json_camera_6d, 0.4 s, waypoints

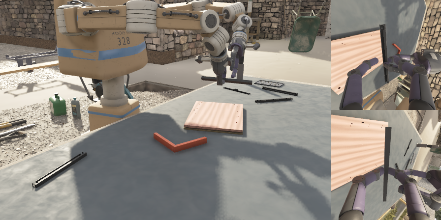R 225 -121 1165, 26 46 85, 26 -88 39, 2, tips 0 -10 145, 0 9 146. L 265 -153 1175, -26 88 -39, -27 -45 -85, 35, tips 0 26 146, 0 -26 146. Base. Camera 1196, 0 -95 -33
{"right": {"position": [0.225, -0.121, 1.165], "rotation": [-0.928, -0.117, 0.353, 0.261, -0.881, 0.395], "gripper": 0.002, "thumb": [0.000, -0.010, 0.145], "index": [0.000, 0.009, 0.146]}, "left": {"position": [0.265, -0.153, 1.175], "rotation": [0.928, 0.113, -0.355, -0.270, -0.454, -0.849], "gripper": 0.035, "thumb": [0.000, 0.026, 0.146], "index": [0.000, -0.026, 0.146]}, "base": [0.000, 0.000, 0.000]}

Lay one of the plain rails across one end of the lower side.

{"right": {"position": [0.225, -0.120, 1.164], "rotation": [-0.928, -0.117, 0.354, 0.262, -0.881, 0.394], "gripper": 0.000, "thumb": [0.000, 0.019, 0.127], "index": [0.000, -0.034, 0.112]}, "left": {"position": [0.248, -0.124, 1.168], "rotation": [0.929, 0.133, -0.344, -0.245, -0.474, -0.846], "gripper": 0.036, "thumb": [0.000, 0.027, 0.146], "index": [0.000, -0.025, 0.146]}, "base": [0.000, 0.000, 0.001]}
